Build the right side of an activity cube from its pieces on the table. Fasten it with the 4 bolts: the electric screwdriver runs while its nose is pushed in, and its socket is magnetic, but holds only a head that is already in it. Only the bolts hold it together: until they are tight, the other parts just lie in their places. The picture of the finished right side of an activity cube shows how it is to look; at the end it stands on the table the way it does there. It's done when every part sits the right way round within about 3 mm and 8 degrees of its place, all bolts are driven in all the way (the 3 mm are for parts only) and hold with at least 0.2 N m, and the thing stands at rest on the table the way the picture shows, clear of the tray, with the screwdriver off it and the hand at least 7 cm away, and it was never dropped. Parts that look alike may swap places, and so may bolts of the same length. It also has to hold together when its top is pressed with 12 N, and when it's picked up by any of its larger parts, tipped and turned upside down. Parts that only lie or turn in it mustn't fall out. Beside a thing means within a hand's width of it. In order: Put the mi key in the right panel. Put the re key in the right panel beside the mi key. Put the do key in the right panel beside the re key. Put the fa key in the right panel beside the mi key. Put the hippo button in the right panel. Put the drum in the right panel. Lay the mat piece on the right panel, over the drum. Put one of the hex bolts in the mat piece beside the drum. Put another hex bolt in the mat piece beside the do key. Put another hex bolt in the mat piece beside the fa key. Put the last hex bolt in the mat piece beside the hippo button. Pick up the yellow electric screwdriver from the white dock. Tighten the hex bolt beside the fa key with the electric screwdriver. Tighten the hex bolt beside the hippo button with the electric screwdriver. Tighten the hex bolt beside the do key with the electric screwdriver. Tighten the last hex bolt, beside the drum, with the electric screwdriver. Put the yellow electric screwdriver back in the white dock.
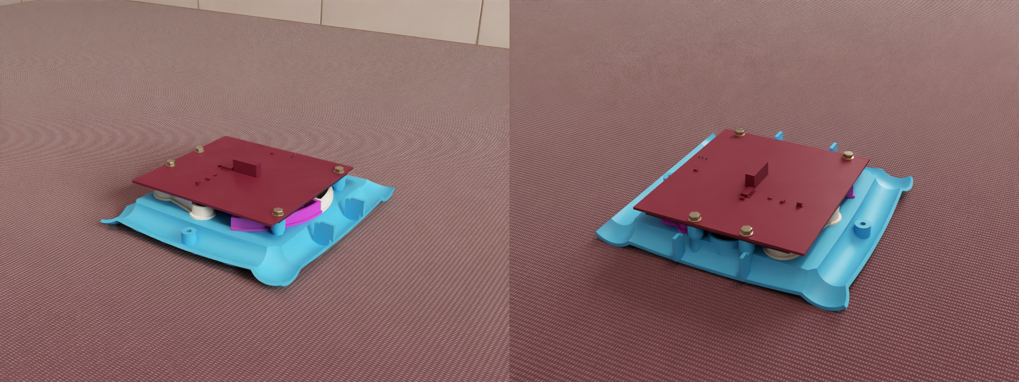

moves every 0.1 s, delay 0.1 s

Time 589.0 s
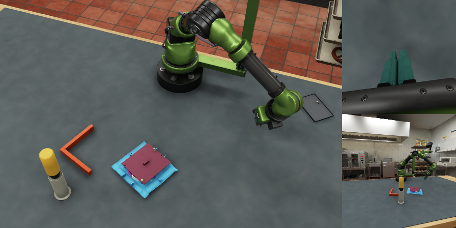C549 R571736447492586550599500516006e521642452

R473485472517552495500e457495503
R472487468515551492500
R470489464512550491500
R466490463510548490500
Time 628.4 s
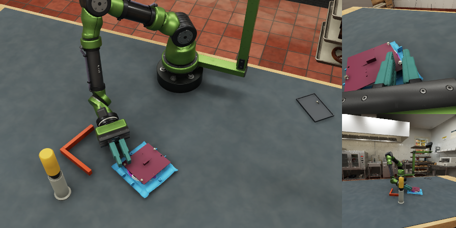C549 R468737407540523411409500459017e447652487

hold
hold
hold
hold
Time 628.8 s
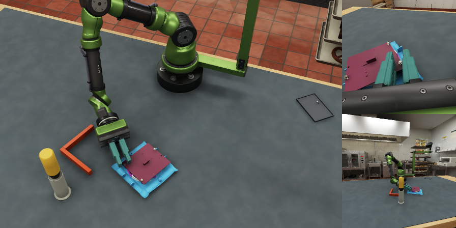C549 R468737407540523411409500459017e447652487

hold
hold
hold
hold
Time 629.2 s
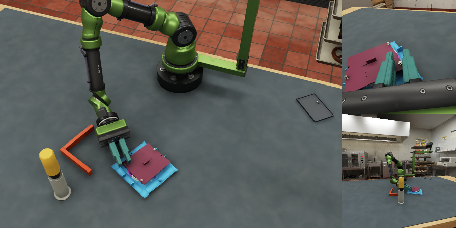C549 R468737407540523411409500459017e447652487

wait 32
R500499501
R500497503
R503493506501498501500
R509490509501496504500
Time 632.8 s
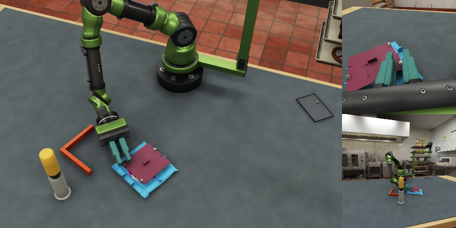C549 R468736408541523412409500458017e448651488

R518487511501493507500
R530484512502489509500
R540483513502486512500
R547484514502484514500
